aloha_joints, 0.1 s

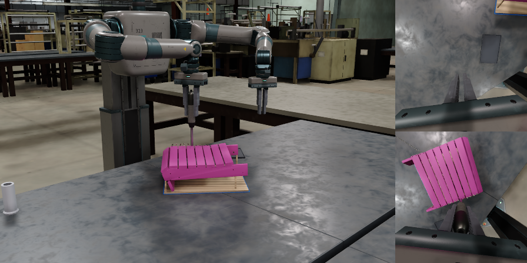R joints 84 28 -93 116 83 -87 -24, 508 -74 240, 0 0 -100, -92 -38 0, 30. L joints 82 65 -100 116 80 -76 23, 505 379 181, 0 0 -100, -48 -88 0, 12. Torso joints 805. Base. Camera 1766 -1172 582, -72 65 -24, 67 74 -1
[1.435, 1.141, -1.742, 2.022, 1.388, -1.328, 0.409, 0.09, 1.472, 0.485, -1.622, 2.025, 1.444, -1.521, -0.419, 0.23, 0.805, 0.000, 0.000, 0.000]

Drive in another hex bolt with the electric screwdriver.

[1.435, 1.141, -1.742, 2.021, 1.388, -1.328, 0.409, 0.09, 1.472, 0.486, -1.620, 2.030, 1.442, -1.520, -0.412, 0.00, 0.805, 0.000, 0.000, 0.000]
